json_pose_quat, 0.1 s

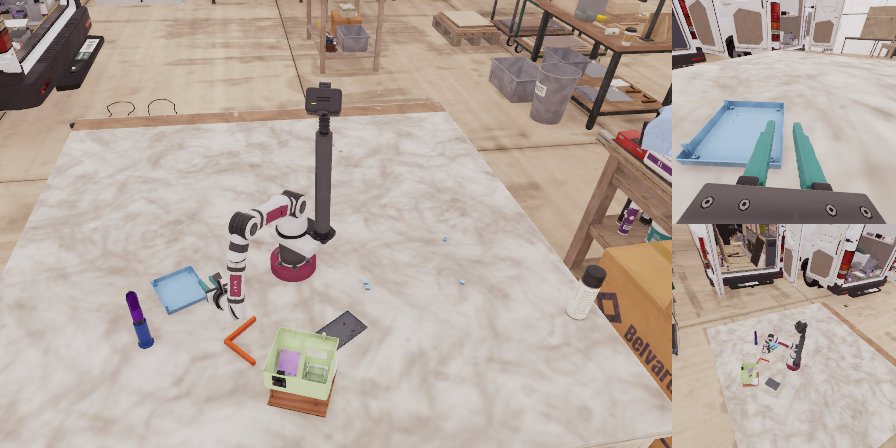R 285 -153 60, -31 -90 -29, -94 34 -6, 26. Camera 1042 869 1292, -65 -43 -63, -57 82 3
{"arm": {"position": [0.285, -0.153, 0.060], "rotation": [0.474, 0.446, -0.668, 0.360], "gripper": 0.026}}

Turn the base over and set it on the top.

{"arm": {"position": [0.282, -0.162, 0.047]}}
